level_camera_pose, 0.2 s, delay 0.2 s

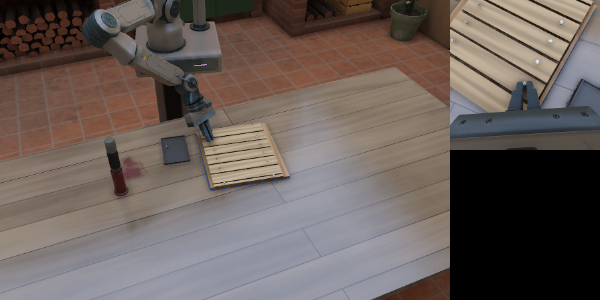R -62 1063 1266, 37 87 -33, -68 0 -74, 6. Base. Camera 1097, 0 66 75, 100 0 0
R484766567537587467432500426006 B500500500

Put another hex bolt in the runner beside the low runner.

R485766567537587467432500426003
